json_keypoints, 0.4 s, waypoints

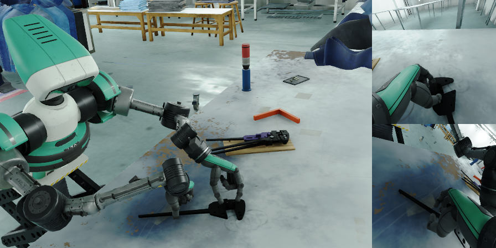R 592 -25 7, 0 0 -100, -54 84 0, 9, tips 18 30 107, 18 64 108, 6 44 74, -10 40 66, -21 39 60. L 711 75 27, 29 -37 -88, -78 -63 0, 20, tips 15 -23 124, 15 -71 126, 7 -44 74, -10 -40 66, -21 -39 59. Base. Camera 1145 -753 720, -50 75 -43, 85 52 -9
{"right": {"points": [592.7, -24.9, 127.5, 600.3, -37.3, 7.5, 584.7, -13.1, 7.5], "thumb": [17.6, 29.9, 106.6], "index": [17.9, 63.9, 107.9], "middle": [6.3, 43.5, 73.9], "ring": [-10.0, 40.3, 65.7], "little": [-21.4, 39.4, 59.5]}, "left": {"points": [676.1, 118.9, 133.4, 695.5, 62.7, 27.3, 726.4, 87.5, 27.2], "thumb": [15.0, -22.7, 124.3], "index": [14.9, -71.1, 125.5], "middle": [6.6, -43.5, 74.0], "ring": [-9.7, -40.4, 66.2], "little": [-20.8, -39.1, 59.4]}, "base": [0.0, 0.0, 0.000]}

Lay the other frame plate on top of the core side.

{"right": {"points": [588.1, -28.1, 115.3, 595.6, -40.5, -4.7, 580.0, -16.2, -4.7], "thumb": [17.5, 29.8, 106.9], "index": [17.8, 64.0, 107.9], "middle": [6.3, 43.5, 74.0], "ring": [-10.0, 40.3, 66.1], "little": [-21.3, 39.3, 59.7]}, "left": {"points": [683.8, 109.8, 125.2, 703.7, 53.8, 19.2, 734.2, 78.2, 19.2], "thumb": [15.7, -22.5, 124.1], "index": [15.3, -71.4, 125.1], "middle": [6.6, -43.6, 74.2], "ring": [-9.7, -40.5, 66.3], "little": [-20.4, -39.1, 59.1]}}
